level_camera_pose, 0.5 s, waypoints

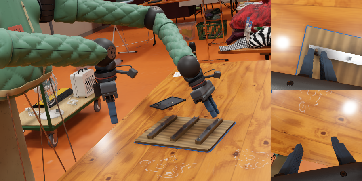R -139 434 1206, 0 100 0, 13 0 -99, 60. L 222 583 1488, 37 92 -16, -53 7 -84, 14. Camera 635, -4 29 96, 99 15 0
R465608552500600500513500401060 L556646622537592484447507416014

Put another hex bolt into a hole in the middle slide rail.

R465608552500600499513499401060 L550637633518597485452496413026
